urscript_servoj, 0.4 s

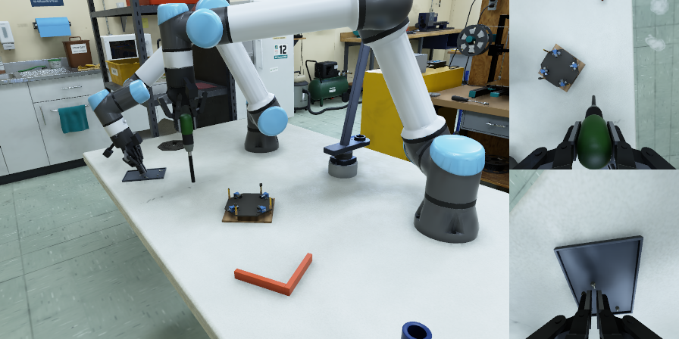R joints -20 26 103 108 84 -165, 583 -440 798, -30 21 -93, -58 -81 1, 6. L joints 35 26 69 95 90 120, 534 -80 1032, 0 0 -100, 100 -9 0, 36. Camera 917 860 1295, -50 -78 -38, -83 55 -5
servoj([-0.3439, 0.4616, 1.7897, 1.8794, 1.4656, -2.8785]) # right
rq_move(236) # right
servoj([0.6168, 0.4497, 1.2076, 1.6603, 1.5708, 2.0972]) # left
rq_move(147) # left

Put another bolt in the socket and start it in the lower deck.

servoj([-0.3433, 0.4724, 1.7955, 1.8971, 1.4655, -2.8779]) # right
rq_move(231) # right
servoj([0.6168, 0.4494, 1.2057, 1.6582, 1.5707, 2.0972]) # left
rq_move(176) # left
